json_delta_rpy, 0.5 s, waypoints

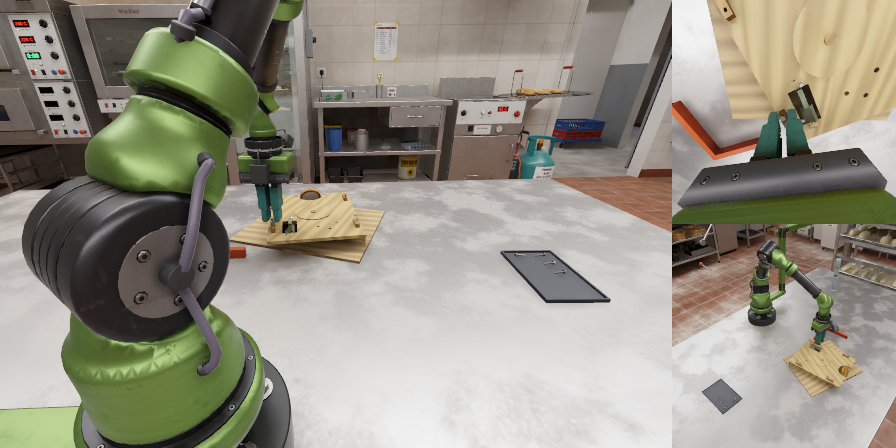R 410 -8 64, 0 0 -100, -16 -99 0, 13. Camera -174 -122 314, 90 -2 -43, -3 -100 -1

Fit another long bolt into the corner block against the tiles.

{"arm": {"grip": 0.10}}
